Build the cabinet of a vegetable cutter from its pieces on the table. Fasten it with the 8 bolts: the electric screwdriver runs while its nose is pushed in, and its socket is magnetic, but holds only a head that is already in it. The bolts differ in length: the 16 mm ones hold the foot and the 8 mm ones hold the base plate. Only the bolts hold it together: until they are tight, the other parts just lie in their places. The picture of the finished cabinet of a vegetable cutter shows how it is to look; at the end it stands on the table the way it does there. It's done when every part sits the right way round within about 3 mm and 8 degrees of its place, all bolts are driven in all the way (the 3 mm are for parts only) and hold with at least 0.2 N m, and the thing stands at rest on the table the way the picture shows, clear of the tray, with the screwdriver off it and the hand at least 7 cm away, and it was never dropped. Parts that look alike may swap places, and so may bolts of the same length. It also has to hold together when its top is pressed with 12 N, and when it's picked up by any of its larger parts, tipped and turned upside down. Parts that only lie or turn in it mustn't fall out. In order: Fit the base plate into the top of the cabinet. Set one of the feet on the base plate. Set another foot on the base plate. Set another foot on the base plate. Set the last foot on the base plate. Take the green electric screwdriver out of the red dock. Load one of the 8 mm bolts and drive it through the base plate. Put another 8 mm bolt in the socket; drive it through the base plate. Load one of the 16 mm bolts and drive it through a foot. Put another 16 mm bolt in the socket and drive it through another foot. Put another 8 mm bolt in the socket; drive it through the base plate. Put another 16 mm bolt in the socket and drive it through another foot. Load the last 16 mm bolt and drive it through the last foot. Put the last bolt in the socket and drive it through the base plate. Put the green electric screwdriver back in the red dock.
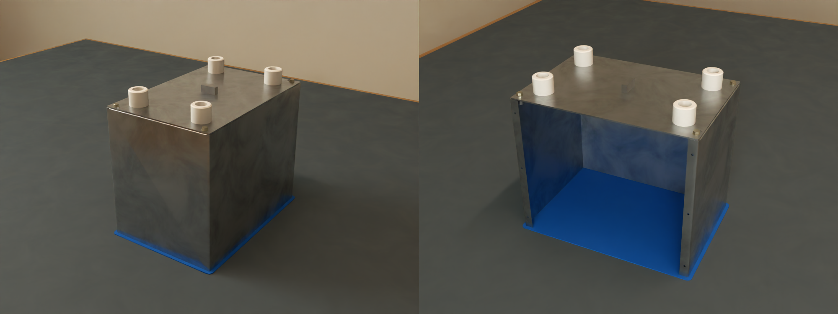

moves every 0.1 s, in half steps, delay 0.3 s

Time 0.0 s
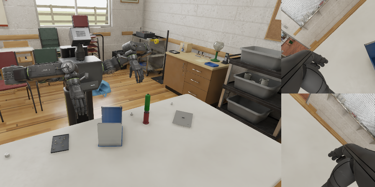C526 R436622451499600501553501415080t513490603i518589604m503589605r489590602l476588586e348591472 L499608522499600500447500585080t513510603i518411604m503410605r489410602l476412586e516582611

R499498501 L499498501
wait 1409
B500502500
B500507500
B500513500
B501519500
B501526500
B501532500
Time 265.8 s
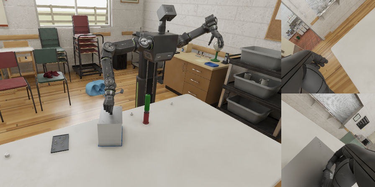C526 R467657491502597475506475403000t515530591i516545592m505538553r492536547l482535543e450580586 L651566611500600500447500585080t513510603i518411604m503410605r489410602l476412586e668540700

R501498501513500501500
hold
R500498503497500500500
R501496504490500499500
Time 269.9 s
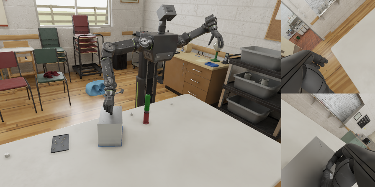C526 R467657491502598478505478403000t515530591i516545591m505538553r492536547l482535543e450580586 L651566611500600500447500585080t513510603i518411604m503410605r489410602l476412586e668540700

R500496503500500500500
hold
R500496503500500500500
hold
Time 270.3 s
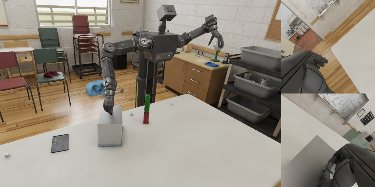C526 R467657491501598482505482402000t515530591i516544591m505538553r492536547l482535543e450581585 L651566611500600500447500585080t513510603i518411604m503410605r489410602l476412586e668540700

hold
hold
hold
hold
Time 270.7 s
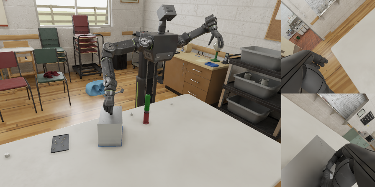C526 R467657491501598482505482402000t515530591i516544591m505538553r492536547l482535543e450581585 L651566611500600500447500585080t513510603i518411604m503410605r489410602l476412586e668540700

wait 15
Ri504485486
hold
hold
hold
R501496504500500500500
R501498504501500499500
hold
R500498503496500499500
R500496503490500499500
R500496503484500499500
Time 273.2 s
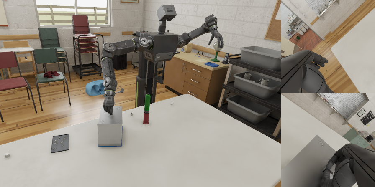C526 R467657491501599483505483402000t515530591i516544591m505538553r492536547l482535543e450581585 L651566611500600500447500585080t513510603i518411604m503410605r489410602l476412586e668540700

R500496503484500499500
R501496504487498499500t502515492
hold
hold
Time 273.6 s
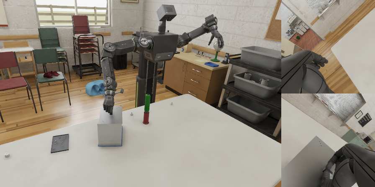C526 R467657491502598478504478403000t515530591i516544591m505538553r492536547l482535543e450581586 L651566611500600500447500585080t513510603i518411604m503410605r489410602l476412586e668540700

hold
hold
R501496504
hold
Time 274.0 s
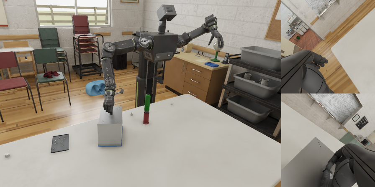C526 R467657491502597474505474403000t515530591i516545591m505538553r492536547l482535543e450580586 L651566611500600500447500585080t513510603i518411604m503410605r489410602l476412586e668540700

hold
hold
hold
hold
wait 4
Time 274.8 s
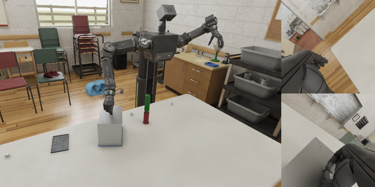C526 R467657491503597474505474403000t515530591i516545591m505538553r492536547l482535543e450580586 L651566611500600500447500585080t513510603i518411604m503410605r489410602l476412586e668540700

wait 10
Ri504484487
hold
hold
hold
R500496503500500500500
R500496503503500500500
R499496501507500501500
R499498501511500503500
R500498503513500501500t502515491
Ri504485487
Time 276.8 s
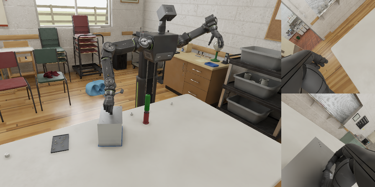C526 R467657491503597475505475403000t515530591i516545591m505538553r492536547l482535543e450580586 L651566611500600500447500585080t513510603i518411604m503410605r489410602l476412586e668540700

R500498503503500500500
R499498504494500500500
R500498506489500500500
R499496504486498500500
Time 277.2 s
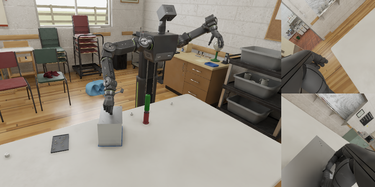C526 R467657491502598482505482402000t515530591i516545591m505538553r492536547l482535543e450581586 L651566611500600500447500585080t513510603i518411604m503410605r489410602l476412586e668540700

R499496504487498499500
hold
hold
R500496503500500500500
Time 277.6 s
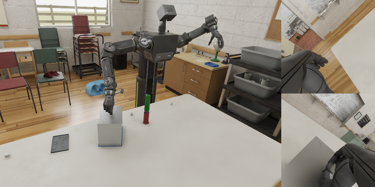C526 R467657491502597477505476403000t515530591i516545591m505538553r492536547l482535543e450580586 L651566611500600500447500585080t513510603i518411604m503410605r489410602l476412586e668540700

hold
hold
hold
hold
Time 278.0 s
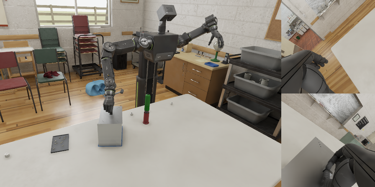C526 R467657491502597475505475403000t515530591i516545591m505538553r492536547l482535543e450580586 L651566611500600500447500585080t513510603i518411604m503410605r489410602l476412586e668540700

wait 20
R500496503500500500500
R500496503503500500500
R499498501507500501500
R499498501513500501500
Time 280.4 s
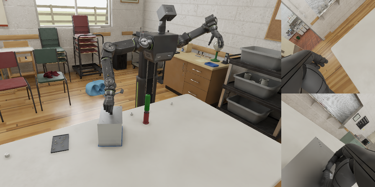C526 R467657491502597475505475403000t515530591i516545591m505538553r492536547l482535543e450580586 L651566611500600500447500585080t513510603i518411604m503410605r489410602l476412586e668540700

R500500503513498501500
hold
R500498503499498501500i504485488
R500496503499500499500
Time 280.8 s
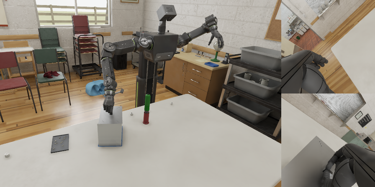C526 R467657491502598480505480402000t515530591i516545591m505538553r492536547l482535543e450580586 L651566611500600500447500585080t513510603i518411604m503410605r489410602l476412586e668540700

hold
hold
R500496503500500500500
hold
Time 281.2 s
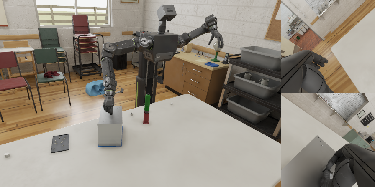C526 R467657491501598482506482402000t515530591i516545591m505538553r492536547l482535543e450581585 L651566611500600500447500585080t513510603i518411604m503410605r489410602l476412586e668540700

hold
hold
hold
hold
hold
hold
hold
hold
hold
hold
Rt502515490
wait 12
Ri503486489
hold
R500498503501500501500
hold
R500500503499500501500t501516490
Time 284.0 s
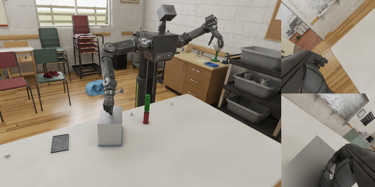C526 R467657491502598482506482402000t515530591i516544591m505538553r492536547l482535543e450581585 L651566611500600500447500585080t513510603i518411604m503410605r489410602l476412586e668540700

R500498503494500500500
R499498504490500499500
R499496504487500499500
R499496504487500499500
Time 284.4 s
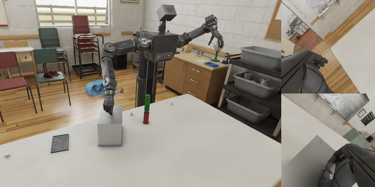C526 R467657491501598483506482402000t515530591i516544591m505538553r492536547l482535543e451581585 L651566611500600500447500585080t513510603i518411604m503410605r489410602l476412586e668540700

R500496503487500499500
hold
hold
hold
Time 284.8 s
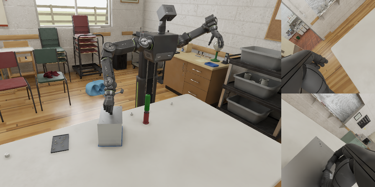C526 R467657491502597476505476403000t515530591i516544591m505538553r492536547l482535543e450580586 L651566611500600500447500585080t513510603i518411604m503410605r489410602l476412586e668540700

hold
hold
hold
hold
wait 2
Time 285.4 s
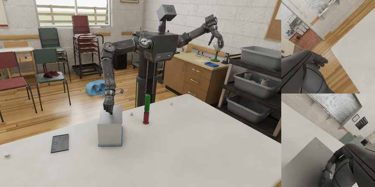C526 R467657491502597474505474404000t515530591i516544591m505538553r492536547l482535543e450580586 L651566611500600500447500585080t513510603i518411604m503410605r489410602l476412586e668540700

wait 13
Rt502516490
hold
hold
hold
hold
hold
hold
hold
R499496501500500500500
R499496501503500500500
R499498501506500500500
R497498500510500501500
R499500501513500501500
R500500503i503486489
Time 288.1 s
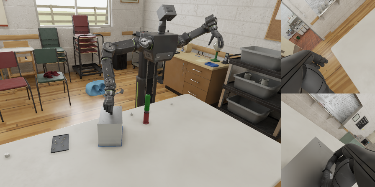C526 R467657491502597475505475403000t515530591i516544591m505538553r492536547l482535543e450580586 L651566611500600500447500585080t513510603i518411604m503410605r489410602l476412586e668540700

R500500503503500500500
R500498503494500500500
R500496503500500500500
hold
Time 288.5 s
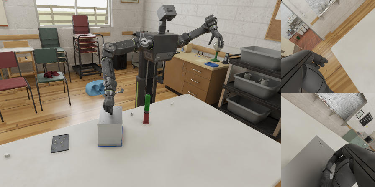C526 R467657491501598481505481402000t515530591i516544591m505538553r492536547l482535543e450581585 L652566611500600500447500585080t513510603i518411604m503410605r489410602l476412586e668540700

hold
hold
hold
hold
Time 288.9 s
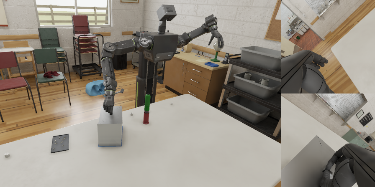C526 R467657491501598481505481402000t515530591i516544591m505538553r492536547l482535543e450581586 L651566611500600500447500585080t513510603i518411604m503410605r489410602l476412586e668540700

hold
hold
hold
hold
hold
Ri503486490
hold
hold
hold
hold
hold
Rt502516489
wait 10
R500498503
R500500503501500499500
R500500503503500500500
R500500503500500500500
R500500503496500499500
R497498503490500499500
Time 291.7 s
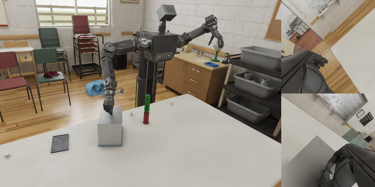C526 R467657491501598481505481402000t515530591i516544591m505538553r492536547l482535543e450581585 L651566611500600500447500585080t513510603i518411604m503410605r489410602l476412586e668540700

R497496503487500499500
R497496503487500499500
R497496503490498499500
R497496503493500499500
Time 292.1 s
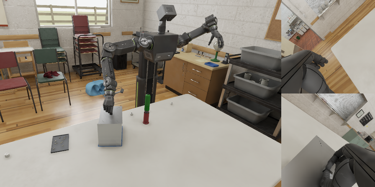C526 R467657491502598480505480402000t515530591i516544591m505538553r492536547l482535543e450581586 L651566611500600500447500585080t513510603i518411604m503410605r489410602l476412586e668540700

hold
R499496501497500500500
hold
hold
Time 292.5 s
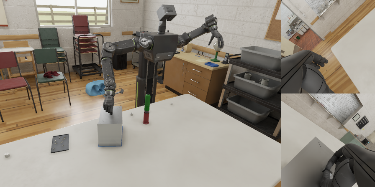C526 R467657491502597475505475403000t515530591i516544591m505538553r492536547l482535543e450580586 L652566611500600500447500585080t513510603i518411604m503410605r489410602l476412586e668540700

hold
hold
hold
hold
hold
hold
hold
hold
hold
hold
Ri503486489
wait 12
R499496501500500500500
R499496501503500500500
R497498500507502501500
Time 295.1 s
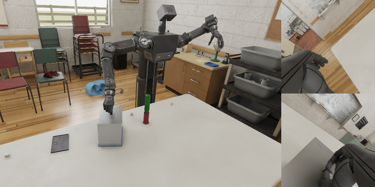C526 R467657491502597474505474404000t515530591i516544591m505538553r492536547l482535543e450580586 L651566611500600500447500585080t513510603i518411604m503410605r489410602l476412586e668540700

R497498500513500501500
R499498501513500501500
R499500501
R499498501500500500500
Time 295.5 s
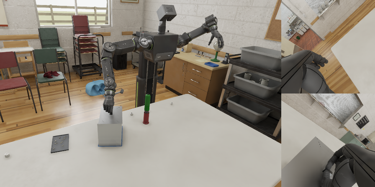C526 R467657491502597476505476403000t515530591i516544591m505538553r492536547l482535543e450580586 L651566611500600500447500585080t513510603i518411604m503410605r489410602l476412586e668540700

R500496503500500500500
hold
hold
hold
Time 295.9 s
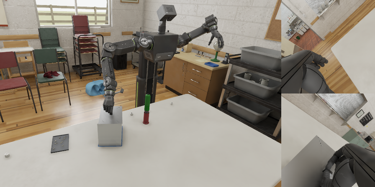C526 R467657491502598481505481402000t515530591i516544591m505538553r492536547l482535543e450581585 L652566611500600500447500585080t513510603i518411604m503410605r489410602l476412586e668540700

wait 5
R499496504500500500500
R497498503503500500500
R497498503507502501500
R497498503513502501500
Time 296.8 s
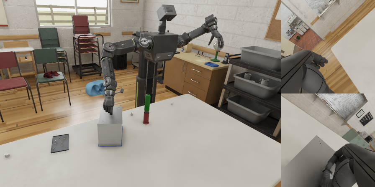C526 R467657491502598481505481402000t515530591i516544591m505538553r492536547l482535543e450581586 L651566611500600500447500585080t513510603i518411604m503410605r489410602l476412586e668540700

R497498503516502501500
R499498504517502500500
R497498506516502501500
R497500506516502501500
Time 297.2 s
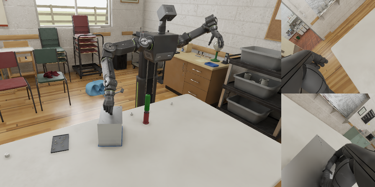C526 R467657491501599486504486401000t515530591i516544591m505538553r492536547l482535543e451581585 L652566611500600500447500585080t513510603i518411604m503410605r489410602l476412586e668540700

R497500506516500501500
R497500506514500500500
Ri503486490
R497500506506500500500
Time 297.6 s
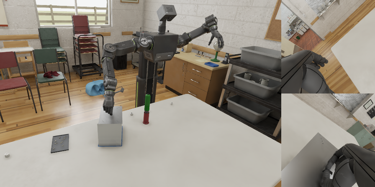C526 R467658491501600495503495400000t515530590i516544591m505538553r492536547l482535543e452582584 L652566611500600500447500585080t513510603i518411604m503410605r489410602l476412586e668540700

Rt502515490
hold
hold
hold
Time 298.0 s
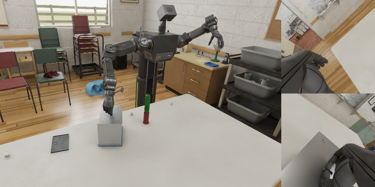C526 R467658491501600500503500400000t515530590i516545591m505538553r492536547l482535543e453583583 L651566611500600500447500585080t513510603i518411604m503410605r489410602l476412586e668540700

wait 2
R496502507t501513493i502489493
Rt500505498i501495498
Rt500499500i500501500
Rt500498500
Rt500497500i500501500
Rt500497500i500502499
R501498504t500495500i499506499m500500501r500500501l500500501
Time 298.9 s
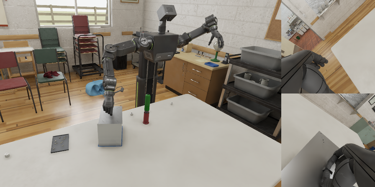C526 R466658492501600500503500400000t515530590i516545591m505538553r492536547l482535543e453583583 L652566611500600500447500585080t513510603i518411604m503410605r489410602l476412586e668540700

Rt500497500i499507500m500499504l500499502
Rm500500505r500498505l501498503
Ri499502501m500500505r500499503l500499504
Rm500500505
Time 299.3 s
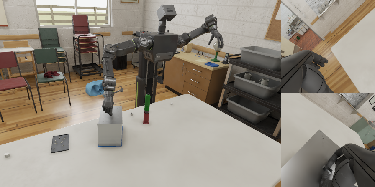C526 R466658492501600501503501400003t515527590i516548591m505538553r492536547l482535543e453583583 L651566611500600500447500585080t513510603i518411604m503410605r489410602l476412586e668540700

Rm500499504r500500502l500500502
Rm500499503
Rm500500502l500500501
R499496501r500500502l500500501
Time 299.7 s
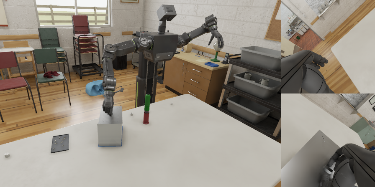C526 R466658492501600501503501400008t515525590i515554591m505537558r492534551l482533546e453583583 L651566611500600500447500585080t513510603i518411604m503410605r489410602l476412586e668540700

R499490501l500500501
R500482503r500500502l501500502
R500472503
R501468504
R501470504
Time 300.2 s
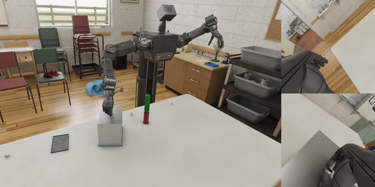C526 R466658492501600501503501400008t515525590i515554592m506537562r492534554l482533548e453583583 L651566611500600500447500585080t513510603i518411604m503410605r489410602l476412586e668540700

R503476503
hold
hold
R500496503
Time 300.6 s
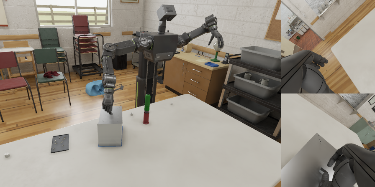C526 R466653492500600501503501400008t515525590i515554592m506537562r492534555l482533550e452581584 L651566611500600500447500585080t513510603i518411604m503410605r489410602l476412586e668540700

hold
hold
hold
hold
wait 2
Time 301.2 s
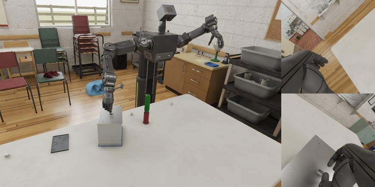C526 R466652492501600501503501400008t515525590i515554592m506537562r492534555l482533550e451580584 L651566611500600500447500585080t513510603i518411604m503410605r489410602l476412586e668540700

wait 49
R500502503
R500506503500496500500
R500516503500492500500
R500522503499490501500
R500526503499492501500
R500524503
R500518503500498500500
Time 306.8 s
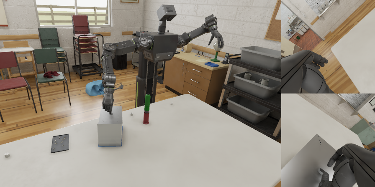C526 R466653492501600501505501400008t515525590i515554592m506537562r492534555l482533550e452581584 L651566611500600500447500585080t513510603i518411604m503410605r489410602l476412586e668540700

R501512501
R501506501
R501504501
hold
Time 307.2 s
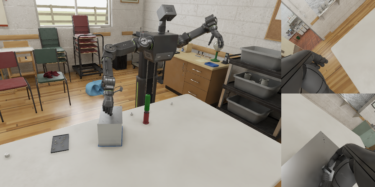C526 R466658492500600500508500400008t515525590i515554592m506537562r492534555l482533550e453583583 L651566611500600500447500585080t513510603i518411604m503410605r489410602l476412586e668540700

hold
hold
Ri500501501
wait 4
Rt499504500i500496501
hold
R500504503t500504500
Ri500496500
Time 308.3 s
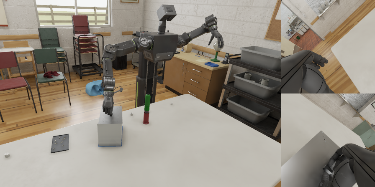C526 R466658492500600500508500400007t515525590i515553591m505537562r492534555l482533550e453583582 L651566611500600500447500585080t513510603i518411604m503410605r489410602l476412586e668540700

Rt500502500i500496500
Rt500502500i500496501
Rt500503500i500496501
Rt500503501i500501501
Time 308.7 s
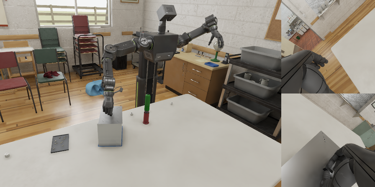C526 R466658492500600500508500400001t514529590i515549591m506537562r492534555l482533550e453584582 L652566611500600500447500585080t513510603i518411604m503410605r489410602l476412586e668540700

Rt501502499i501498499
Rt502508495i502492495m500500498r500500498l500500498
Rt502513491i503486491m500500497
Rt502514491i502485490r500500497
Rm500500497l500500498
Ri502486491m500500497r500500498
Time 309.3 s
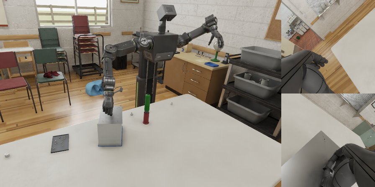C526 R466658492500600500508500400000t515531590i516547591m506537562r492534555l482533550e453584582 L652566611500600500447500585080t513510603i518411604m503410605r489410602l476412586e668540700

Rr500500498l500500498
Rm500500497r500500498l500500498
Rr500500498
Rm500500498r499500498l500501498
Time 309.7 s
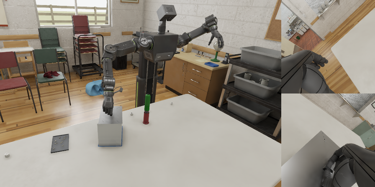C526 R466658492501600500508500400000t514532590i516546591m506537557r492534551l482533547e453584582 L651566611500600500447500585080t513510603i518411604m503410605r489410602l476412586e668540700

Rm500500498r499500498
Rr500501498l500501498
Rm500501498
Rr500501499l500501499
Rr500501499
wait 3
